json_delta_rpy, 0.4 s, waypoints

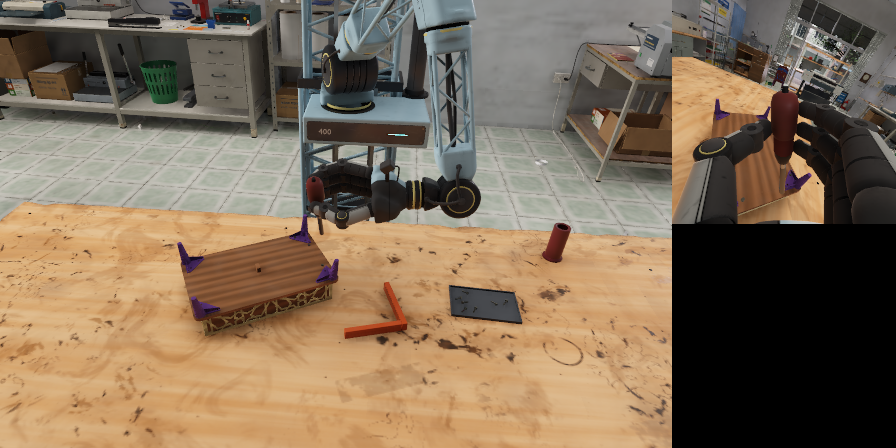R 564 -28 231, 1 -100 -8, -94 -4 33, 29, tips 0 -27 176, 30 25 177, 0 26 177, -30 23 178. Camera 1359 60 702, -83 -6 -56, -8 100 2

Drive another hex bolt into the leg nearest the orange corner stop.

{"arm": {"position": {"x": 33.4, "y": 163.5, "z": -0.7}, "rotation": {"roll": 5.0, "pitch": -8.9, "yaw": 24.1}, "grip": 0.09, "thumb": {"thumb_x": 0.0, "thumb_y": 18.4, "thumb_z": -6.3}, "index": {"index_x": 0.0, "index_y": -10.0, "index_z": -3.0}, "middle": {"middle_x": 0.0, "middle_y": -10.7, "middle_z": -3.2}, "ring": {"ring_x": 0.0, "ring_y": -9.9, "ring_z": -3.7}}}
